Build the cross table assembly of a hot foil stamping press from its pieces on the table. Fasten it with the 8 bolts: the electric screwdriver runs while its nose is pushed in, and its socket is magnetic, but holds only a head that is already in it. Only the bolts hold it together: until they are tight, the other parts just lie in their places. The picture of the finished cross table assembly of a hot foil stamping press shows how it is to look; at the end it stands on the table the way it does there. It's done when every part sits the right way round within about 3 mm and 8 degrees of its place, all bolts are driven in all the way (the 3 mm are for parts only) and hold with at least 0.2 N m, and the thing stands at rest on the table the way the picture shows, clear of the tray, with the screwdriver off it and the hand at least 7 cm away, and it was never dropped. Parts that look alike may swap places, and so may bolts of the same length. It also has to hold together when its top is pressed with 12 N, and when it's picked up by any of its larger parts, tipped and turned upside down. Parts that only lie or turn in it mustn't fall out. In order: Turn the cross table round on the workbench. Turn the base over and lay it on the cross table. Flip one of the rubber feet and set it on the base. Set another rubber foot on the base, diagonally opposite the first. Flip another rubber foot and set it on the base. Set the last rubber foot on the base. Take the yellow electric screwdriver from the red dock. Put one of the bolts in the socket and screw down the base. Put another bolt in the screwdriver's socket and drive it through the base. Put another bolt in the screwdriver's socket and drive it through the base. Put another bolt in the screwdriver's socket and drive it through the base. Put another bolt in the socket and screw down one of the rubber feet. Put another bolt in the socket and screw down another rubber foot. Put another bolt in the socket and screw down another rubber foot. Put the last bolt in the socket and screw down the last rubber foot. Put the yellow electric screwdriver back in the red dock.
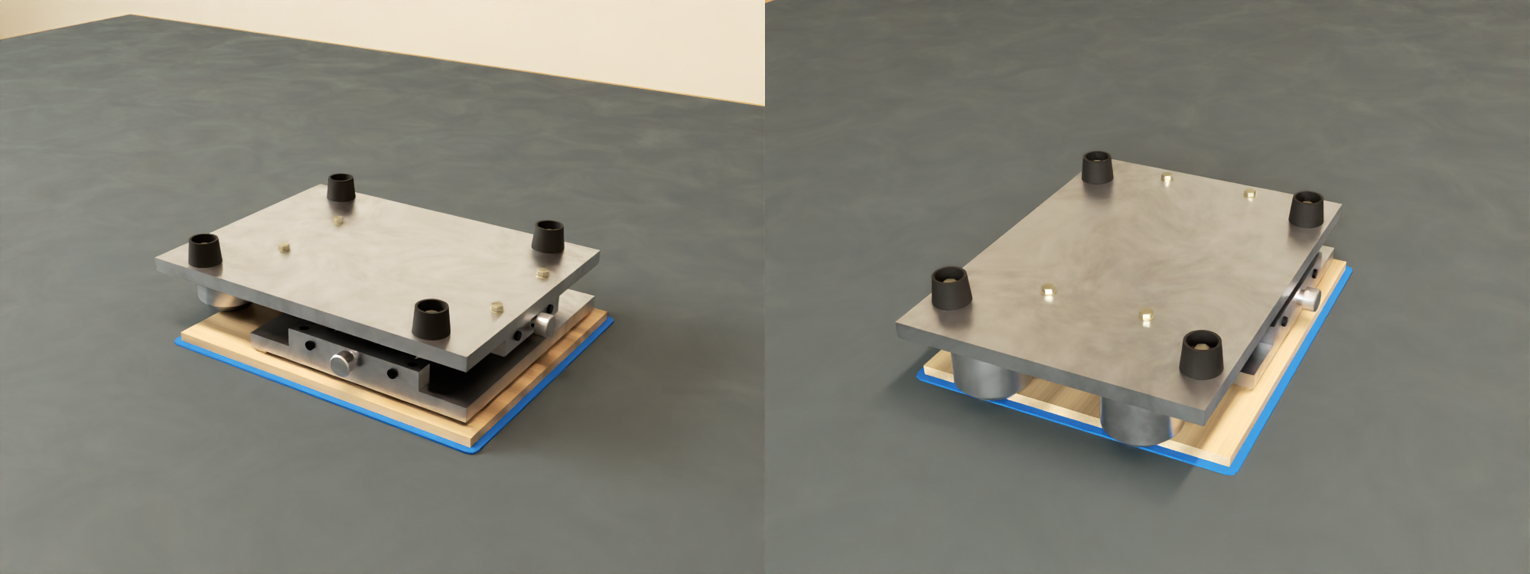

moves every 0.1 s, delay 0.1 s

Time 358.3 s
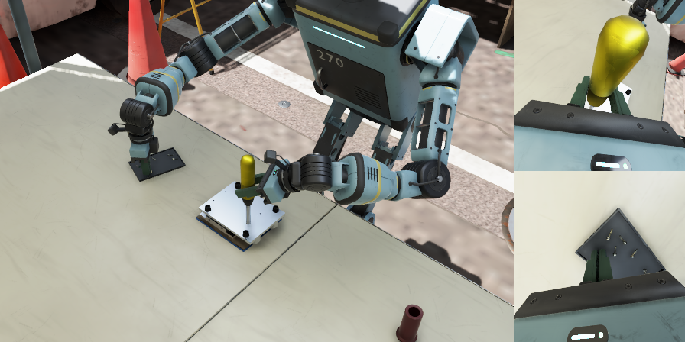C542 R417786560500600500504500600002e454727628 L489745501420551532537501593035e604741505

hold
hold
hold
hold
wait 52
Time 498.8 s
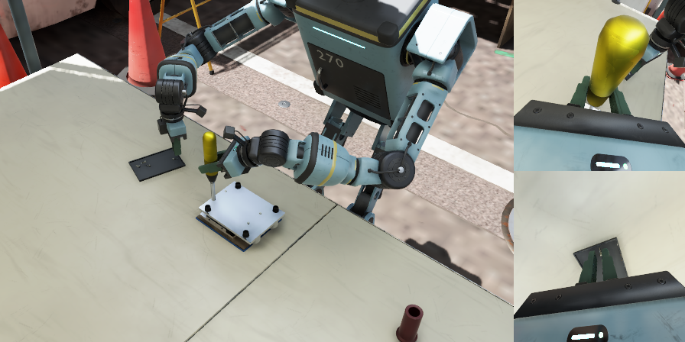C542 R439779576500600501536500407011e452732651 L465745523420551532537501593035e583738511

hold
hold
L500506500
hold
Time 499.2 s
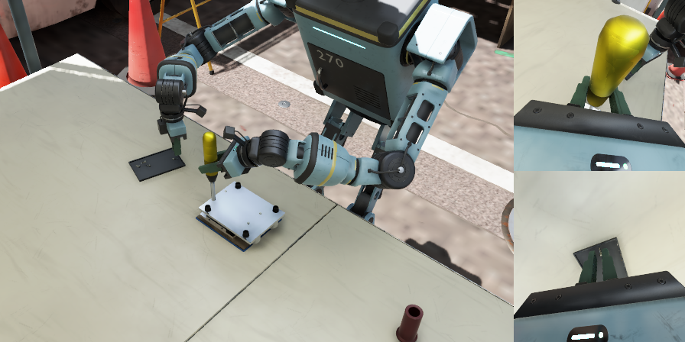C542 R439779576500600501536500407011e452732651 L465745523420551532537501593035e583738511

hold
hold
hold
hold
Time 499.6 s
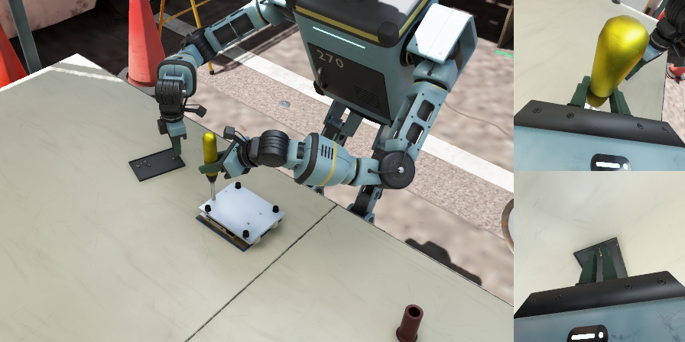C542 R439779576500600501536500407011e452732651 L465745523420551532537501593035e583738511

hold
hold
hold
hold
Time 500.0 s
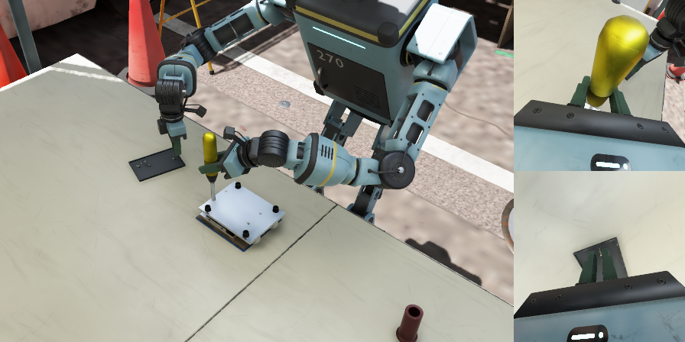C542 R439779576500600501536500407011e452732651 L465745523420551532537501593035e583738511

L500506500
hold
hold
hold
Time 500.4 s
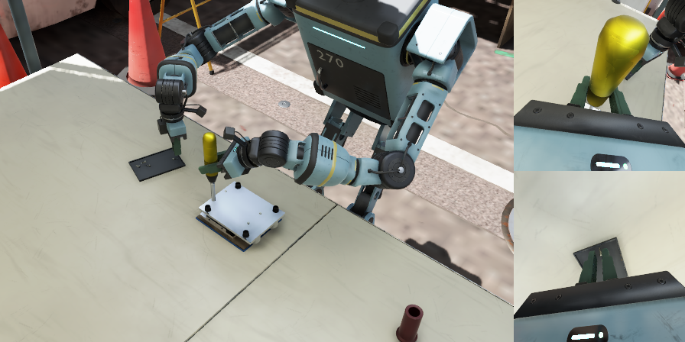C542 R439779576500600501536500407011e452732651 L465745523420551532537501593035e583738511

hold
hold
hold
L500506500
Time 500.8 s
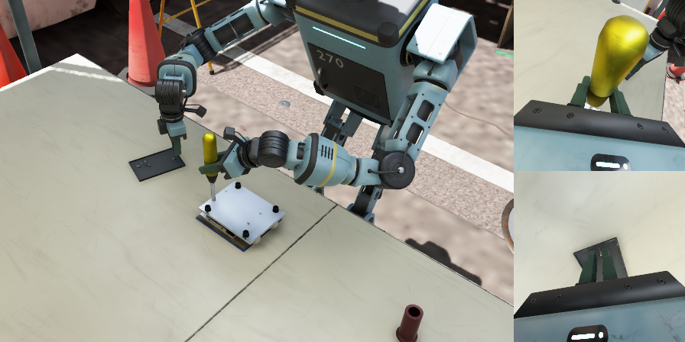C542 R439779576500600501536500407011e452732651 L465745523420551532537501593035e583739511

hold
hold
hold
hold
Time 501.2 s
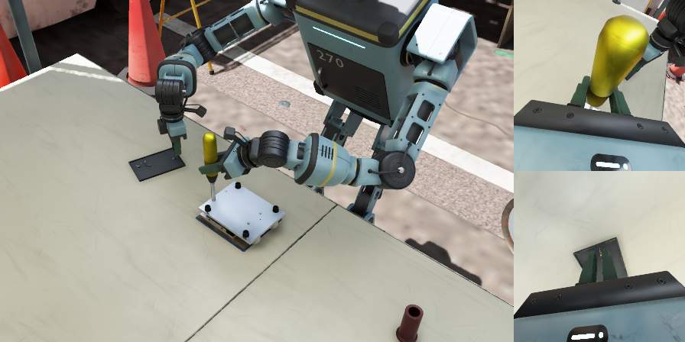C542 R439779576500600501536500407011e452732651 L465745523420551531537501593035e583739511

hold
hold
R498501500500500500505
R495503499
R492506497500500500497
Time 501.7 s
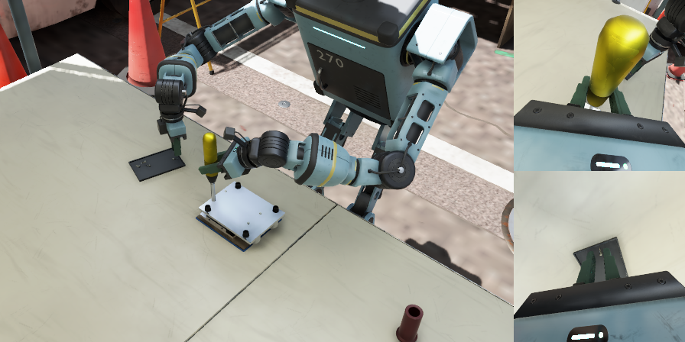C542 R438779576500600501536500407016e452732651 L465745523420551532537501593035e583739511

R492510496
R494513497
R498513499
R500509500
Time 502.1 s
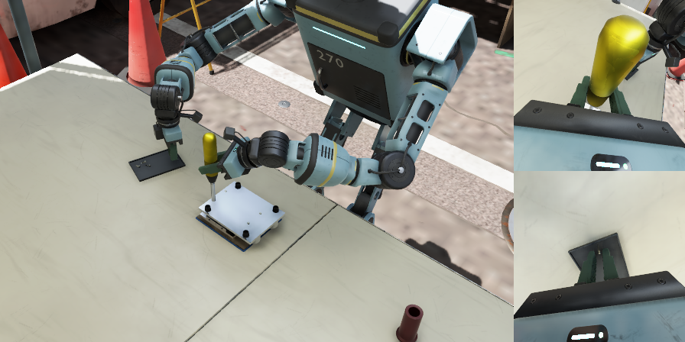C542 R436783575500600501536500407013e453733649 L465745523420551532537501593035e583739511

R499505500
hold
hold
R500500500500500499493
